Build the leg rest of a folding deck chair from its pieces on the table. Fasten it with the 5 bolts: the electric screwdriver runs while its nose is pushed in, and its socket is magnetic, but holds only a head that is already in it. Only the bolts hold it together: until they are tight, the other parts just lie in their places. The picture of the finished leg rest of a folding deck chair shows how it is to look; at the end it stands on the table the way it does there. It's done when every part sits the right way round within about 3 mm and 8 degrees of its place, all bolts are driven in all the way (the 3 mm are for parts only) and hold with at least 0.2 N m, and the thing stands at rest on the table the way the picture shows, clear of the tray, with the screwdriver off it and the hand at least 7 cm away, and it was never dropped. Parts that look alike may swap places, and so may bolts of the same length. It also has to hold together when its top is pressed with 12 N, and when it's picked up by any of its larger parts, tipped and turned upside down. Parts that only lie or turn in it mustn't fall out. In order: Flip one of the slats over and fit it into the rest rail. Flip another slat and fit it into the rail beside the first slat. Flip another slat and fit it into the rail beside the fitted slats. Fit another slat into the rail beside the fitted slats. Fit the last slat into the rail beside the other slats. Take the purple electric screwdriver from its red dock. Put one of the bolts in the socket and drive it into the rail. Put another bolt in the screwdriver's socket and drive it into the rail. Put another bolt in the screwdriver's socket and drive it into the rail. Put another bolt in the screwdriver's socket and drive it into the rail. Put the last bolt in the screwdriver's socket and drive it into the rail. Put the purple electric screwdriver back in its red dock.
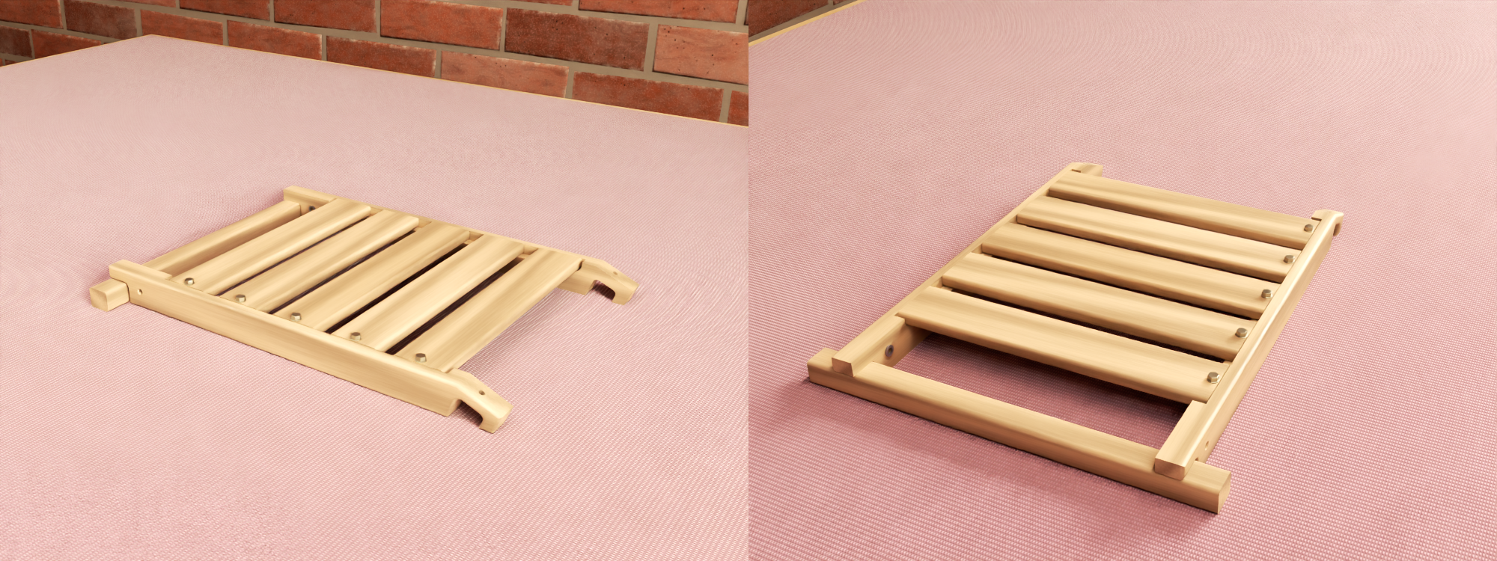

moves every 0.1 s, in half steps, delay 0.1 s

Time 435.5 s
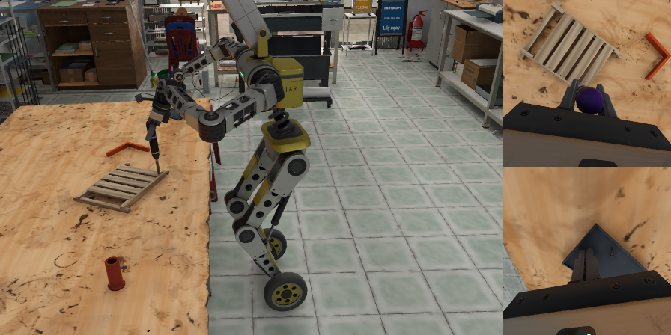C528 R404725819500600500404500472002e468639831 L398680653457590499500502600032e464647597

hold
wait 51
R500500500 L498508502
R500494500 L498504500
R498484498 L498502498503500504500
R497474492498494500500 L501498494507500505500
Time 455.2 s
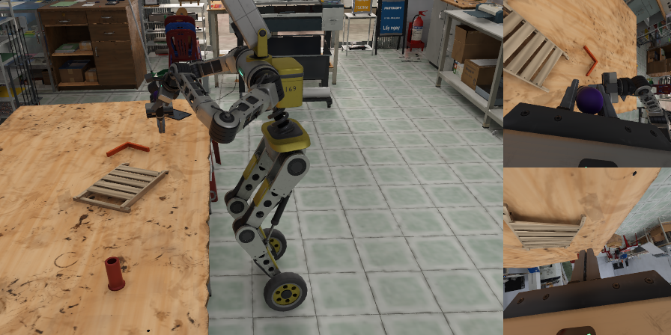C528 R404690687516562423598500520002e428658793 L405652666443569544508451587032e474644589

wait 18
R500500498498500500514
hold
hold
hold
R501502504
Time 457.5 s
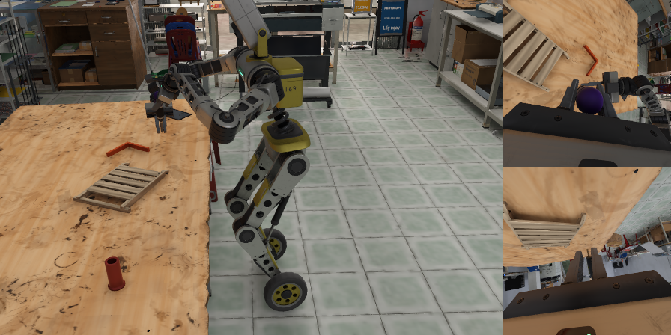C528 R404689686515561423598500520016e428658793 L405653666444570544508452587032e474644589

R499498510
R496496519502502498500
R496496531503506496500
R496498545507510489503 L500498498498500500500
R494498559512518480500 L497502490494498499500
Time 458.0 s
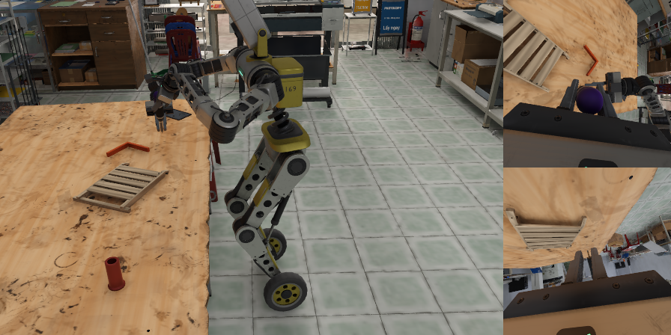C528 R403689692515562423599497517016e429657796 L405652666444570544508452587032e474644589

R493502571516526472500 L491508481490496497500
R496510579522534465500 L486516468483494494500
R499518585525542458503 L482524452473492492500
R498522589526548456495 L475532437464490491500
R498522589526550456500 L473536431462488489500
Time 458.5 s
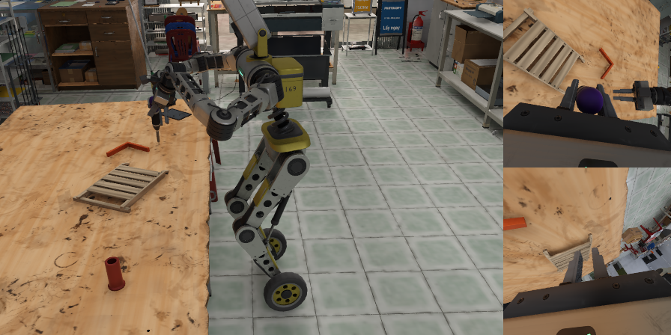C528 R402691712513571431593467483019e435652808 L401657657446579528502468595032e472642590

R499522587527552458500 L475538435462490489500
R499520585527554460500 L481540446468492490500
R499518587527556462500 L486540457475492493500
R500516589525558462500 L490538471483494496500
R500516589526558464500 L496532486
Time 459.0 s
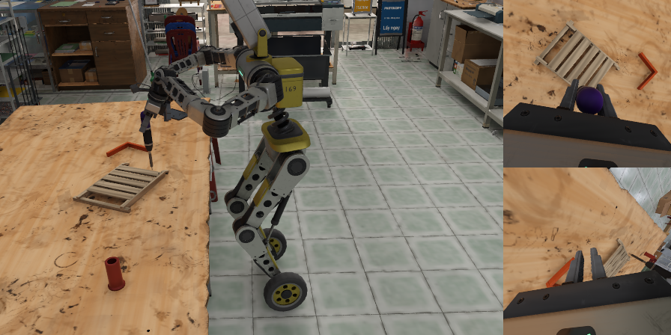C528 R402696736510582444554448434014e444646818 L395668642452588498492497600032e469640592

R498516589526560466500 L499526494498500498500
R498516589524562471500 L502516498
R498518589525562473500 L500508500
R497518587523562473500
R497518587523564475500
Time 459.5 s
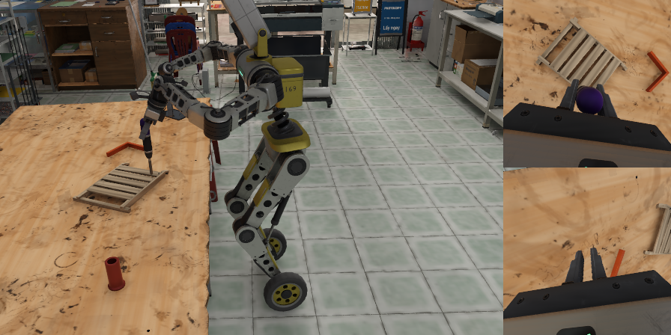C528 R401701762508591460486461409014e455641826 L395674641453588496491499600032e469643592

R499518587523566477500
R499516587523566479500
R498516589522568483500 L502498502498500500500
R496516591520568485500
R498518589521568487500 L500498500
